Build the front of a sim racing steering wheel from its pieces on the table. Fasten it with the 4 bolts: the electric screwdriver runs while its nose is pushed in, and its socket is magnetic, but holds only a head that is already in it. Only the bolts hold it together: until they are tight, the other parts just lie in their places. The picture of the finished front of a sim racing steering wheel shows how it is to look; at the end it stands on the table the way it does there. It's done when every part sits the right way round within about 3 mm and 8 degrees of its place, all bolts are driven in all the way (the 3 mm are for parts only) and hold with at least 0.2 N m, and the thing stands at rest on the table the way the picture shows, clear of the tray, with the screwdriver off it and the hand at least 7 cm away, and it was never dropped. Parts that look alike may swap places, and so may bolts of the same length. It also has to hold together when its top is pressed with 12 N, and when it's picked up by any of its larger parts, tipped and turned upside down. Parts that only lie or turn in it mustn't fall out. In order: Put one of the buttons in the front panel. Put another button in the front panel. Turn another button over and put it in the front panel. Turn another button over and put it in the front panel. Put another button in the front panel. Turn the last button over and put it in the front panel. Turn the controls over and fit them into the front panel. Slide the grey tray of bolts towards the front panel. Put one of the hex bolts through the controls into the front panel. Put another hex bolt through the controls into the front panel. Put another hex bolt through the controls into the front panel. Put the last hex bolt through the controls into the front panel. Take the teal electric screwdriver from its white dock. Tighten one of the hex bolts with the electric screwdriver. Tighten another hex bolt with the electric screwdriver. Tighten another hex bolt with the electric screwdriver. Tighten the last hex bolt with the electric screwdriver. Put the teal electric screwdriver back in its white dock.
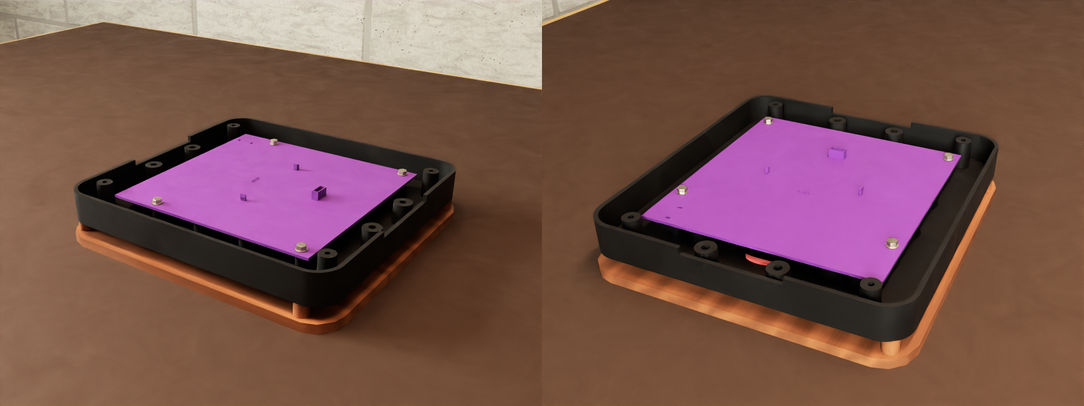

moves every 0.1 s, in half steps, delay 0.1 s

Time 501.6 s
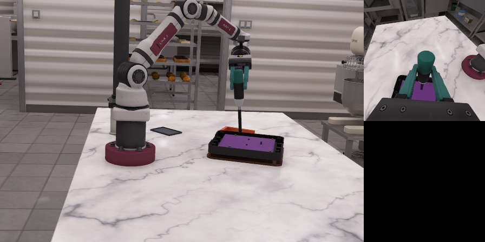C513 R552559659492563423403513520034

R504464554519504479500
R485482569523510484500
R468496579525512490500
R457500584523514494500
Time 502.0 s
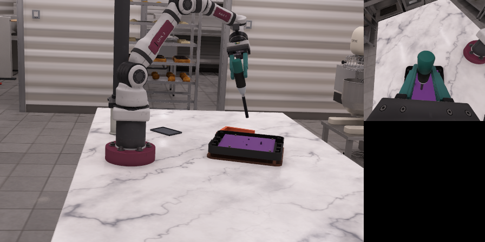C513 R552552671499574433406523527034

R449504585522514497500
R447504584520514498500
R440506581520514501500
R432506577520516503500
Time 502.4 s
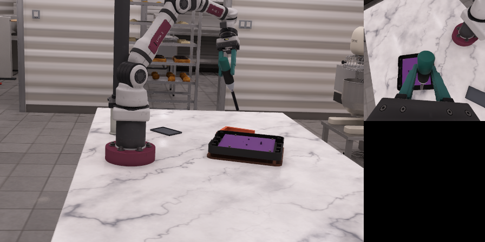C513 R542553689496584445410521539034

R425504575516516506500
R421502572515516507500
R417502570514514510500
R418500565514514510500
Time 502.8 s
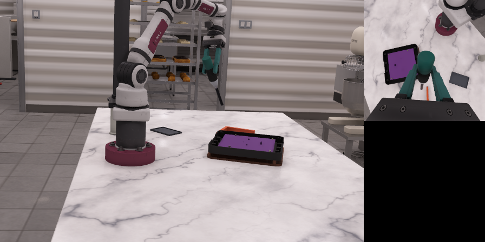C513 R527554704488589456414513550034

R417500559511514512500
R415500553509514513500
R410498546506516515500
R407494541504516517500
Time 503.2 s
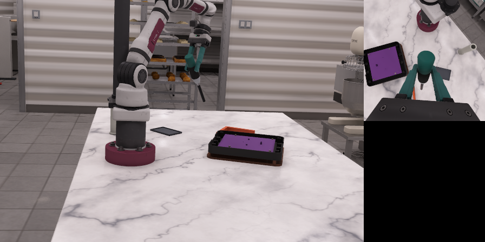C513 R510554716478591464419503558034

R402492537503514518500
R397490534500514517500
R396490529497514520500
R400490524494514519500
